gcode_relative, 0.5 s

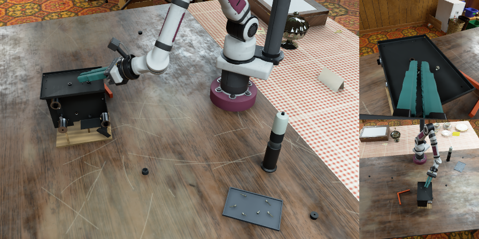R 372 -358 214, 19 -91 -36, -98 -21 1, 6. Camera 1024 250 795, -68 -31 -66, -42 91 1

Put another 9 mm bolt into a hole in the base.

G91 G1 X-0.2 Y0.9 Z-5.0 A0.0 B0.0 C0.0 S0.0
